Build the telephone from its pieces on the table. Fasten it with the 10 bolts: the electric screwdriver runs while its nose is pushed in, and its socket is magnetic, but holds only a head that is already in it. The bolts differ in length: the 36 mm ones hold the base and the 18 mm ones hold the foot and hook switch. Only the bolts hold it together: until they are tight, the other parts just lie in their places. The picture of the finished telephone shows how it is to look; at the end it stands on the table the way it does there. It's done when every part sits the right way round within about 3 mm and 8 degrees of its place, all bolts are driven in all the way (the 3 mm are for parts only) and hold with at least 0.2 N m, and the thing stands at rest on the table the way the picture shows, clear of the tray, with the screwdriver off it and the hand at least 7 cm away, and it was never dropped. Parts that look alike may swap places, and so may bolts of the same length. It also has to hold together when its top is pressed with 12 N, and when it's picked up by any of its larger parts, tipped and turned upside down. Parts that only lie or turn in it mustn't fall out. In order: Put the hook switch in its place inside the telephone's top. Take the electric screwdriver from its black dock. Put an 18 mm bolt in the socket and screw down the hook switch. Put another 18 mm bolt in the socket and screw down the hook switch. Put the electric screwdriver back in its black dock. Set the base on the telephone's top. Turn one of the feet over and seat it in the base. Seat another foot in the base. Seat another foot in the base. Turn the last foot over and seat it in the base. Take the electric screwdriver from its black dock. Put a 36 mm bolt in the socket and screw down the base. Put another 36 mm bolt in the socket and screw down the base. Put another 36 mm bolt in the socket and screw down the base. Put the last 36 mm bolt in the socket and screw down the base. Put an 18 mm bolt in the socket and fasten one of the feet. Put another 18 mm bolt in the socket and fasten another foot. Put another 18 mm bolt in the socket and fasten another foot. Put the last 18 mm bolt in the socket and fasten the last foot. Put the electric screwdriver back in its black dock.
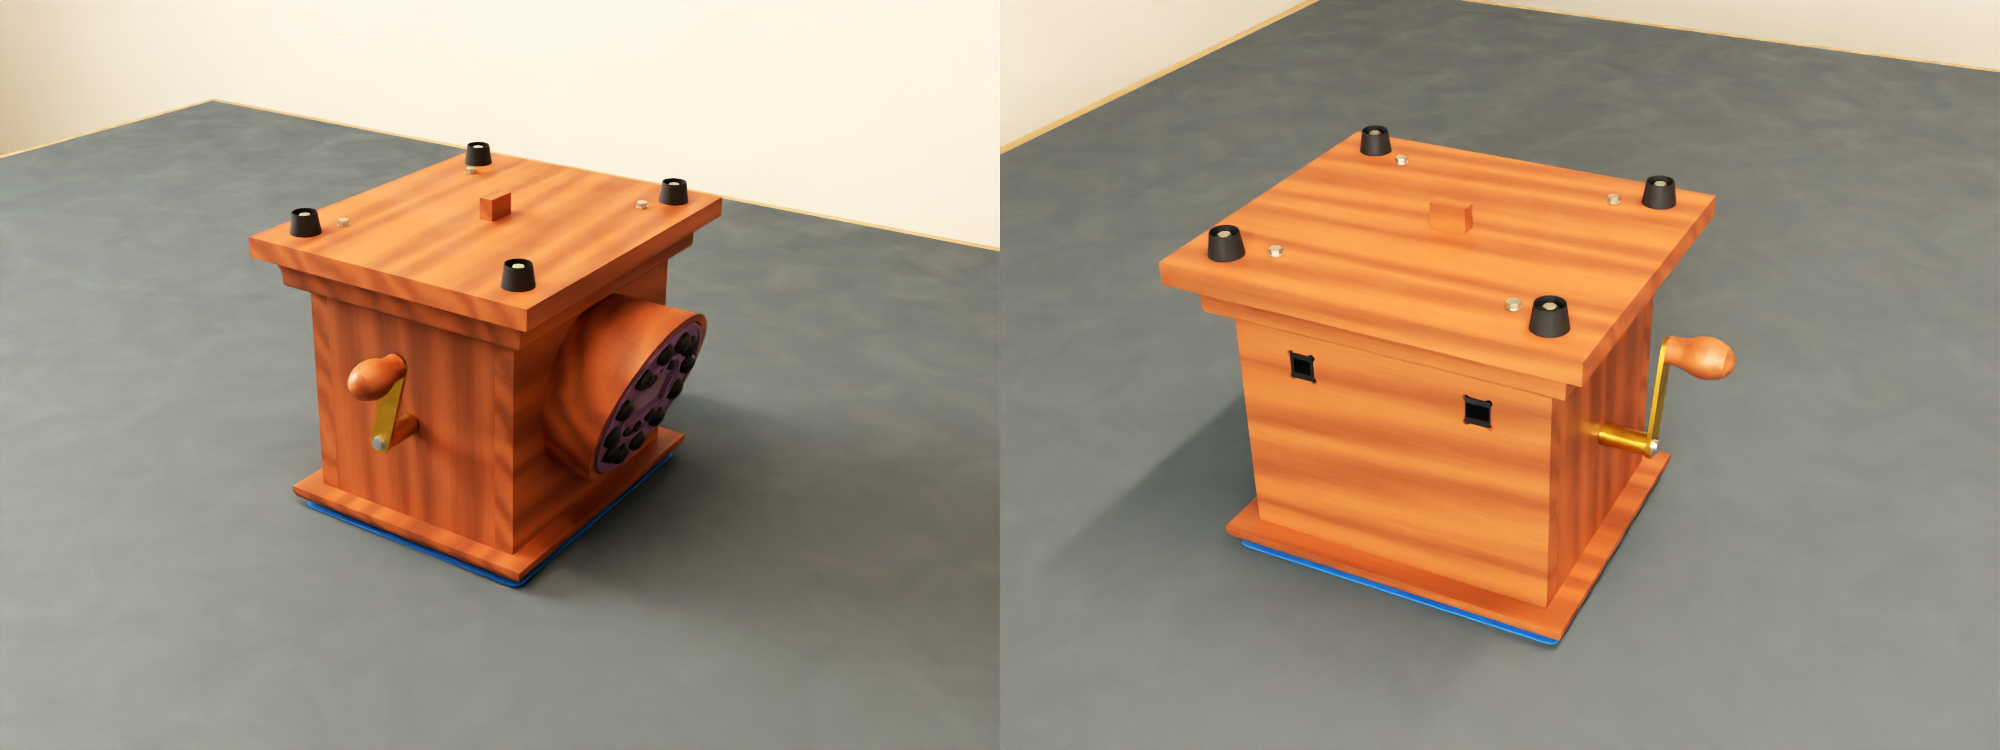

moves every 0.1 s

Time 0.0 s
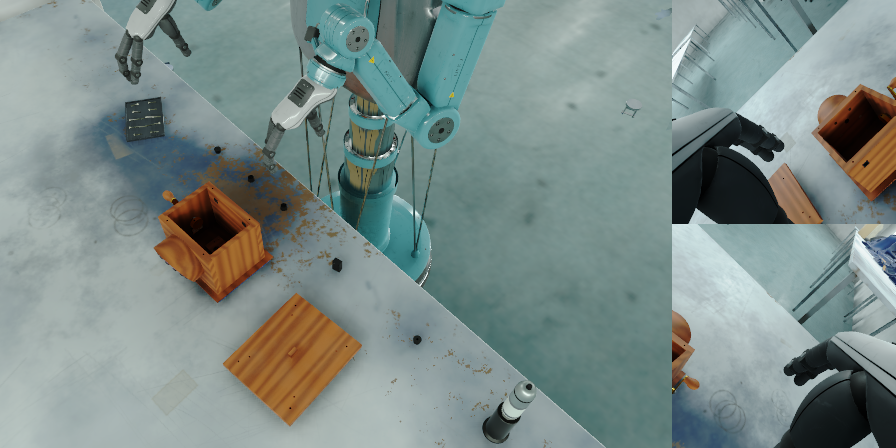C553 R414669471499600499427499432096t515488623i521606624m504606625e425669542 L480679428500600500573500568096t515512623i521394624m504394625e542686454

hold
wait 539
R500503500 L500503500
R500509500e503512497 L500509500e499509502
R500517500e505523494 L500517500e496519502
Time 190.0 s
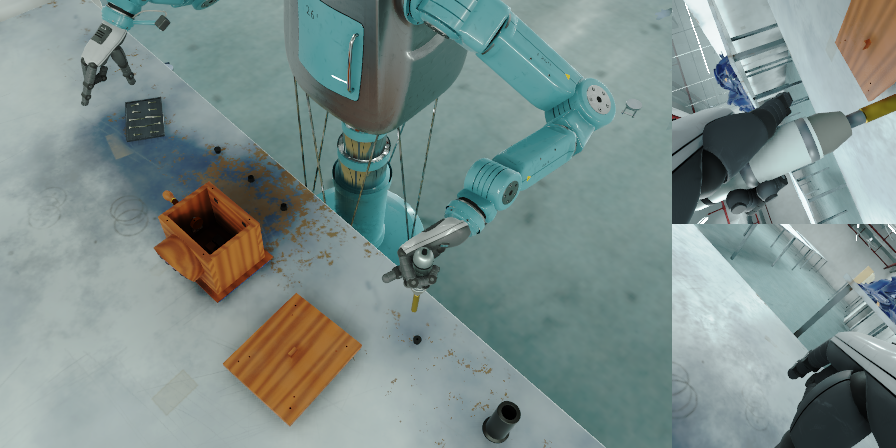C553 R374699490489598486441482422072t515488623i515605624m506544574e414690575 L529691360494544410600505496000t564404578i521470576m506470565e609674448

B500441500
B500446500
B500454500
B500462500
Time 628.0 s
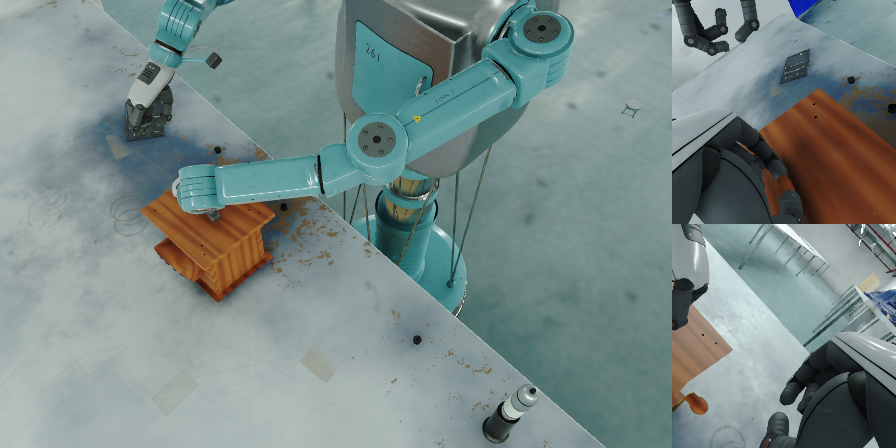C553 R407698456489598485441481421003t518534607i518560608m506543574e434674553 L435716420513599510573498432006t518468607i518440609m506455563e514657406

L497499502
L497499502
L497498502
L497498502
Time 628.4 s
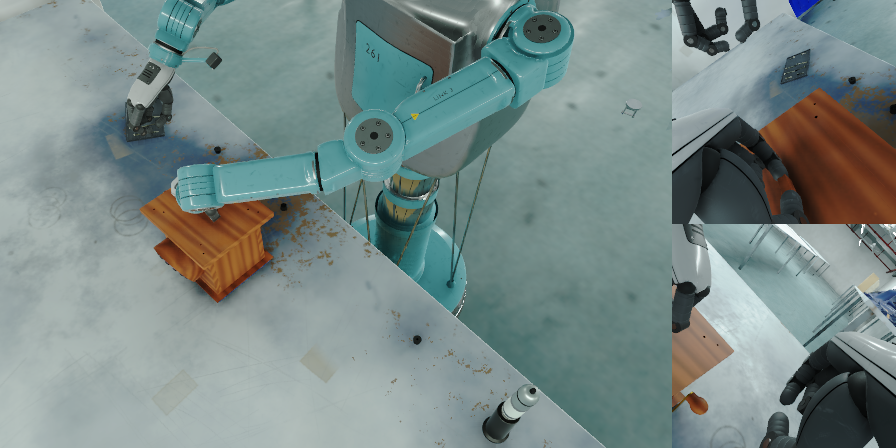C553 R407698456489598485441481421003t518534607i518560608m506543574e434674553 L434716420513599511574498432006t518468607i518440609m506455563e513657407

L497499502
L498499502
L498499502
L498499501501500500500
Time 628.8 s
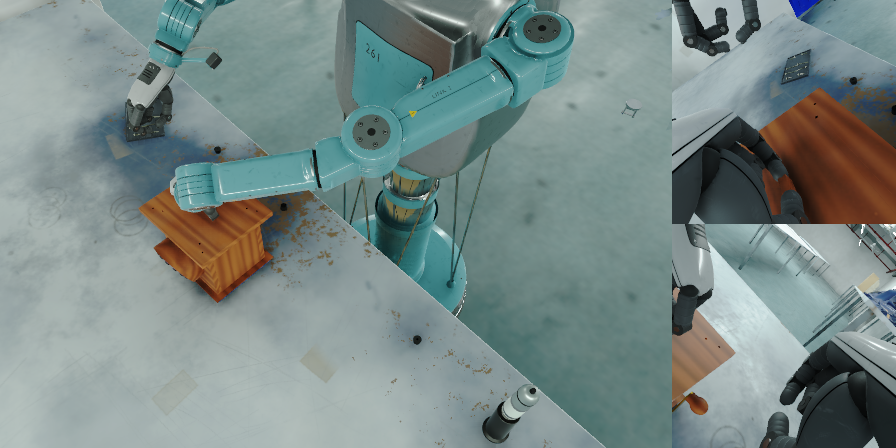C553 R407698456489598485441481421003t518534607i518560608m506543574e434674553 L434716421513599510574498432006t518468607i518440609m506455563e512657409

L498499501501500501500t500488493
L499500501501500502500
L499501501502500502500
L499501501502500502500
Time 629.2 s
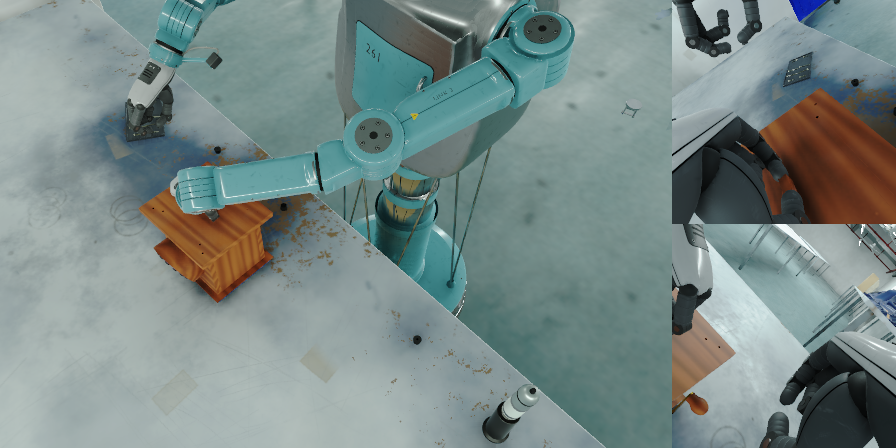C553 R407698456489598485441481421003t518534607i518560608m506543574e434674553 L434717421510599512574501432006t519468607i518440609m506455563e513657408

L499501501502500502500
L500501500502500502500
Le502499496
L499501501501500501500
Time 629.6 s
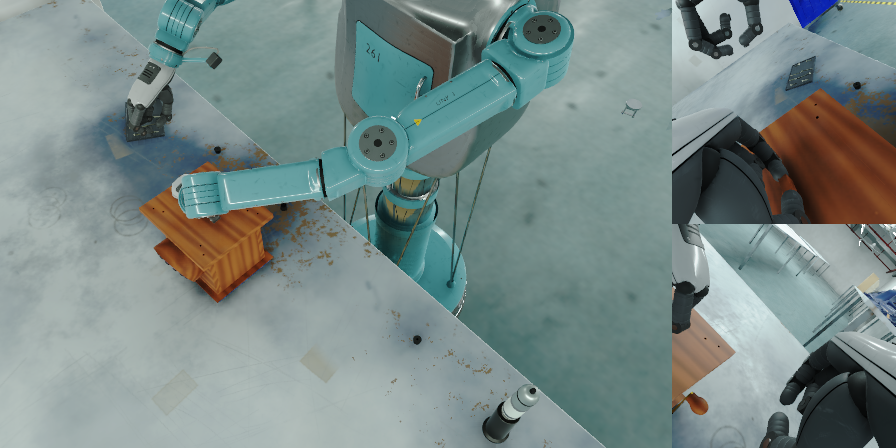C553 R407698456489598485441481421003t518534607i518560608m506543574e434673553 L434717421508599515573504432005t519468607i518441608m506455563e514659406

Lt500486493i503512493
hold
hold
Li499512493
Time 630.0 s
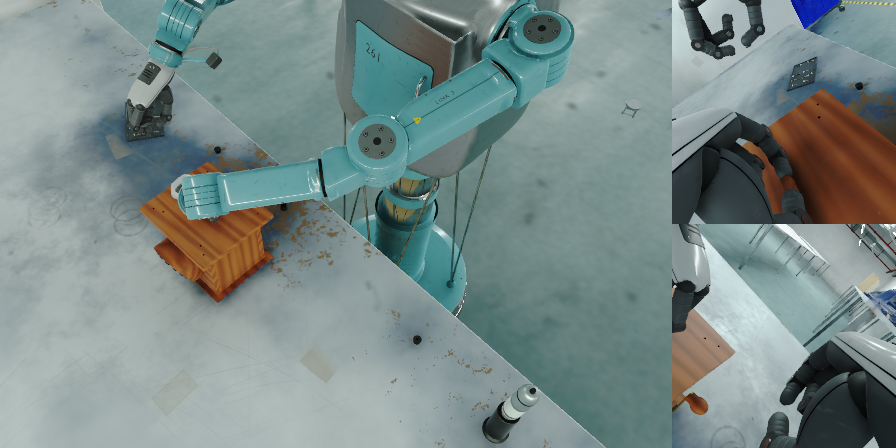C553 R407698456489598485441481421003t518534607i518560608m506544574e434673553 L433717420507599515574505433005t520468607i522442609m506455563e514658406

hold
L500501501
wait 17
Lt500486491
hold
hold
hold
hold
hold
hold
hold
hold
hold
hold
hold
Li502512493
hold
hold
hold
hold
hold
hold
hold
hold
hold
hold
hold
hold
hold
hold
hold
hold
L499503500t500488494i502510495
Lt500495497i501504498
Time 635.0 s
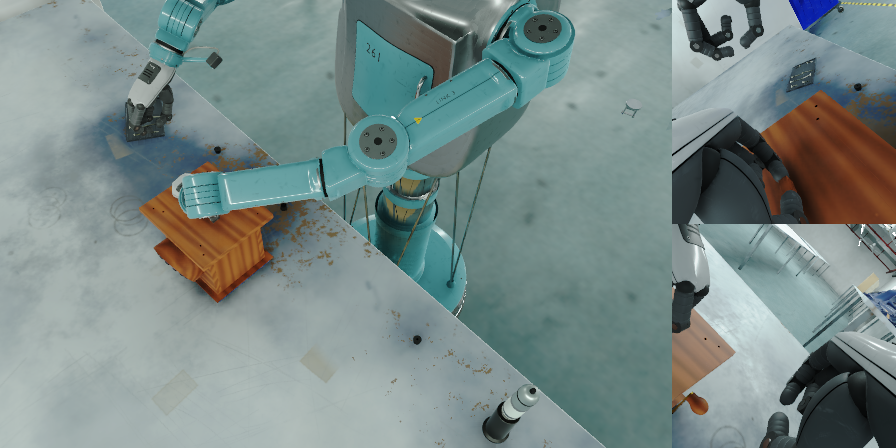C553 R407698456489598485441481421003t518534607i518560608m506544574e434673553 L434717421507599515573505432005t518468608i518441609m506455563e514658405

Lt500501500i500499500
hold
L500502500t499503500i499498500
Li499497500
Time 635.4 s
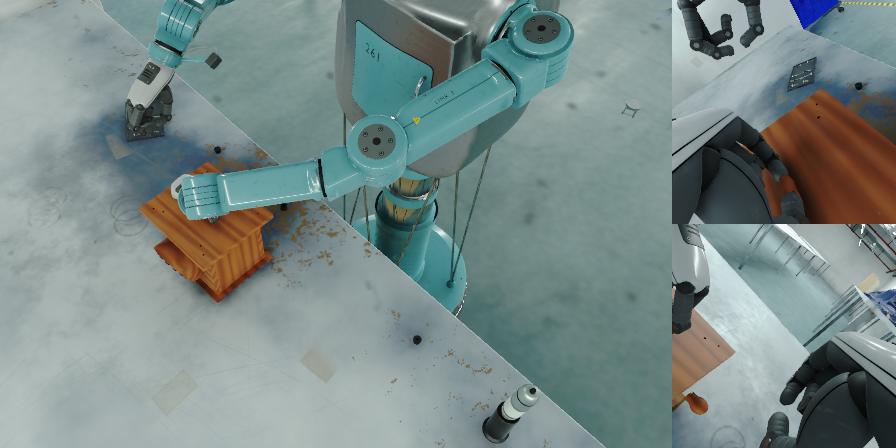C553 R407698456489598485441481421003t518534607i518560608m506544574e434673553 L433717421507599515573505432008t518470607i518440609m506455563e514658406

L501500501t499505500i499494500m500500501
Lt500503499i500494499m500501505
Lt500501499i500496499m500500506
Lm500500506
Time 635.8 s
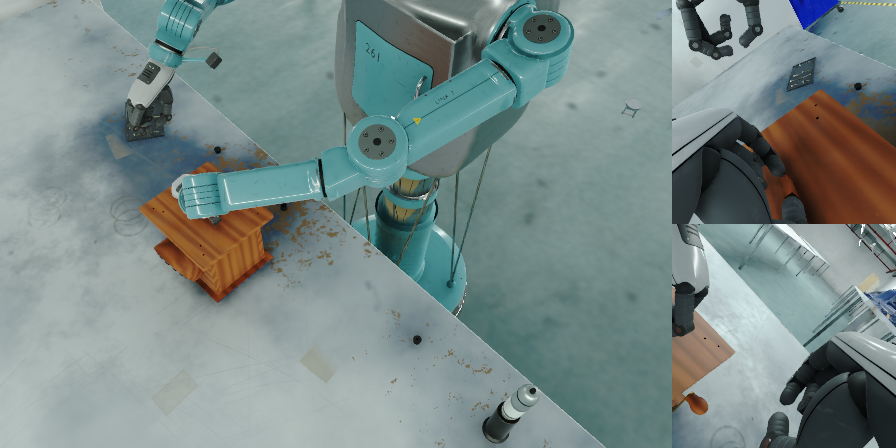C553 R407698456489598485441481421003t518534607i518560608m506544574e434673553 L433717421507599515573505432014t517474607i518434608m506456567e514659405

Lt500501500i500498500m500500506
Lt499502500i499497500m500501505
Lm500501504
hold
L500499500t500501500
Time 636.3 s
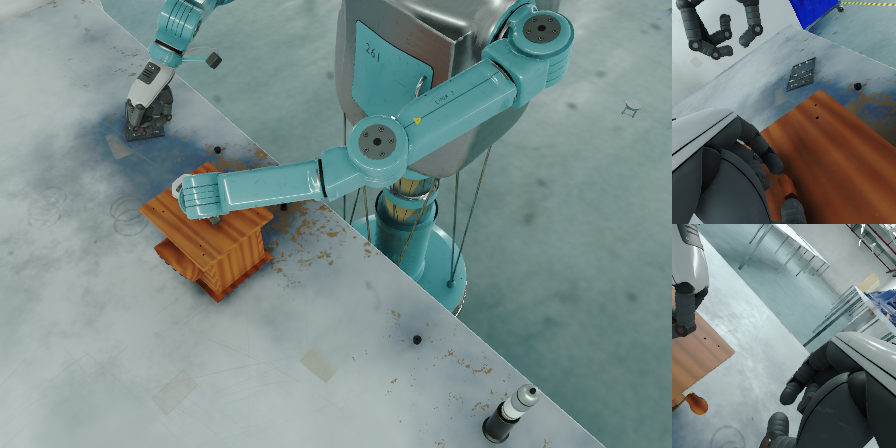C553 R407698456489598485441481421003t518534607i518560608m506544574e434673553 L434717421507599515573505432016t517475606i517431608m506457574e514659405

L500498500
L500496500
L500493500
L500489500
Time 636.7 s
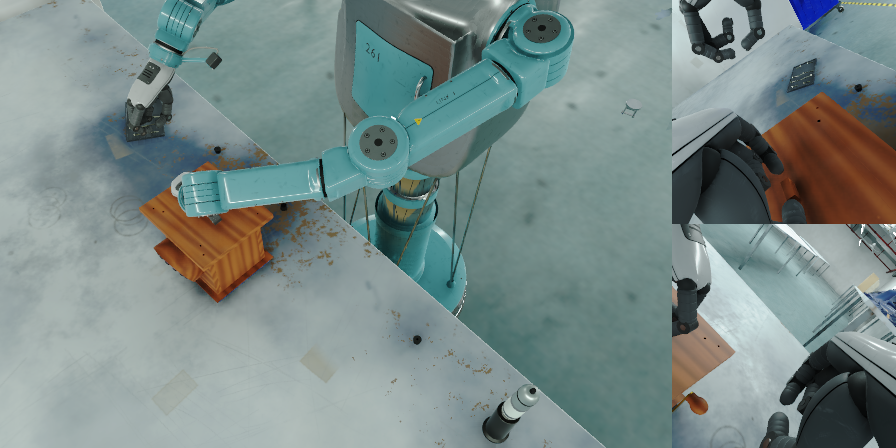C553 R407698456489598485441481421003t518534607i518560608m506544574e434673553 L433716421507599515573505432017t517476607i517431608m506457574e515658404

L500485500
L500483500
L501485500e502490492
L501489500
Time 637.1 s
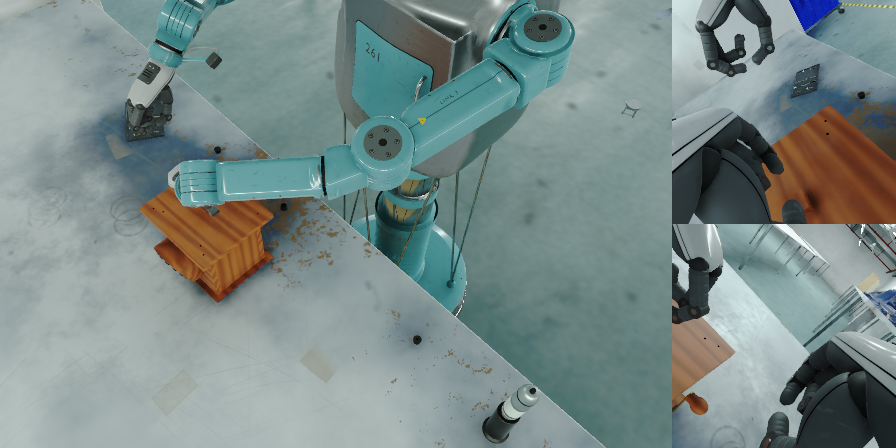C553 R407698456489598485441481421003t518534607i518560608m506543574e434673553 L434709421507599515573505432017t517476607i517431608m506457574e516655401

L500494500
hold
L500499500
hold
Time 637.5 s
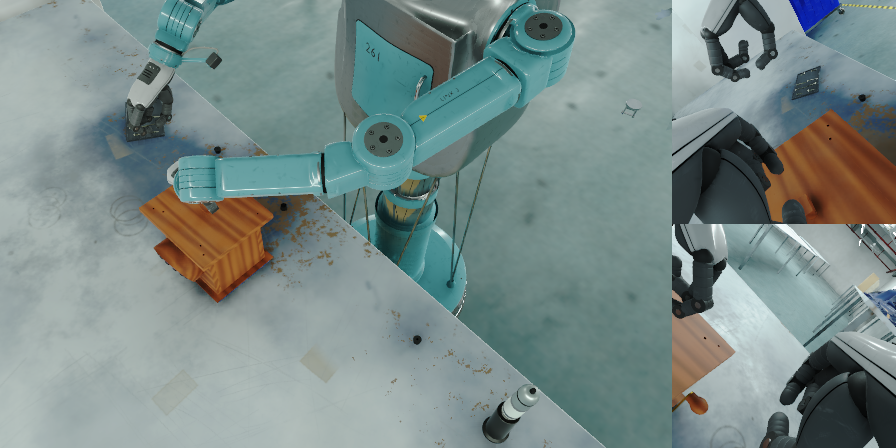C553 R407698456489598485441481421003t518534607i518560608m506544574e435673553 L434708421507599515573505432017t517476607i517431608m506457574e516654401

hold
hold
hold
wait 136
L502500499500499502500
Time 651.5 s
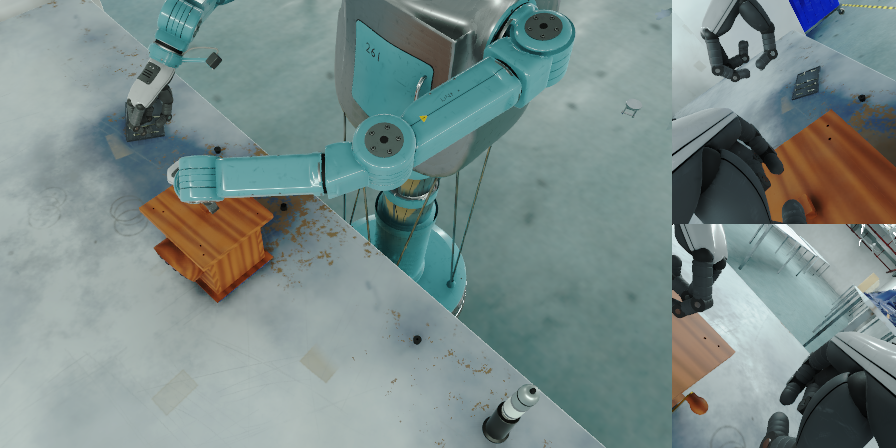C553 R407698456489598485441481421003t518534607i518560608m506543574e435673553 L434708421507599515573505432017t517476607i517431608m506457574e516654401

L505500497499499505500t500499500
L510500495498498510500
L515500493498497514500
L519500492498496517500i500501500
